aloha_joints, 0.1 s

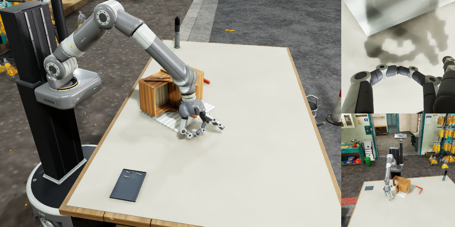R joints -11 43 -3 87 -14 43 -53, 744 82 20, 25 -4 -97, 59 80 12, 0, tips 0 -13 158, 30 115 164, 0 9 161, -30 115 164. Torso joints 622. Base. Camera 1168 -934 855, -40 73 -55, 88 48 0
[-0.191, 0.743, -0.061, 1.512, -0.245, 0.745, -0.921, 0.00, 0.000, -0.013, 0.158, 0.030, 0.115, 0.164, 0.000, 0.009, 0.161, -0.030, 0.115, 0.164, 0.622, 0.000, 0.000, 0.000]

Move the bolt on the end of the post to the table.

[-0.195, 0.743, -0.061, 1.533, -0.241, 0.718, -0.908, 0.00, 0.000, -0.012, 0.157, 0.030, 0.115, 0.164, 0.000, 0.007, 0.159, -0.030, 0.115, 0.164, 0.622, 0.000, 0.000, 0.000]
